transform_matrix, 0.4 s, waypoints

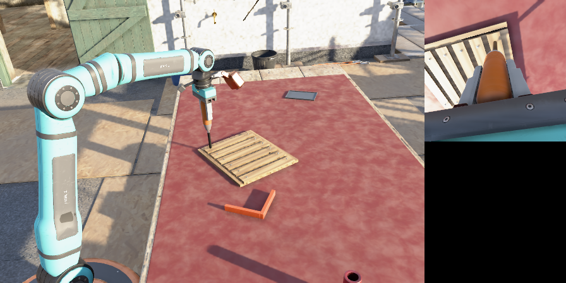R 534 508 170, 2 0 -100, -49 87 -1, 34. Base. Camera 607 -869 832, -4 87 -49, 100 0 -8
matrix: -0.873 -0.488 0.022 0.534 -0.488 0.873 -0.004 0.508 -0.018 -0.014 -1.000 0.170; gripper: 0.034
base: 0.000 0.000 0.000

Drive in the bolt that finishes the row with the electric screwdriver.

matrix: -0.873 -0.487 0.020 0.533 -0.488 0.873 -0.012 0.508 -0.012 -0.020 -1.000 0.164; gripper: 0.025
